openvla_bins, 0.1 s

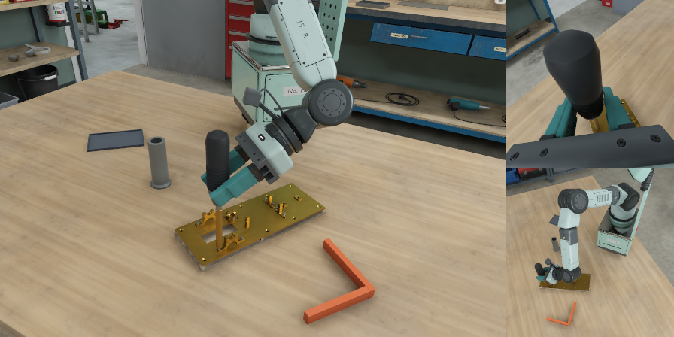R -60 31 604, -80 60 1, -37 -51 77, 41. Camera 506, 4 -85 -53

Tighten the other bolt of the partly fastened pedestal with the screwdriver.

128 130 129 128 128 128 4
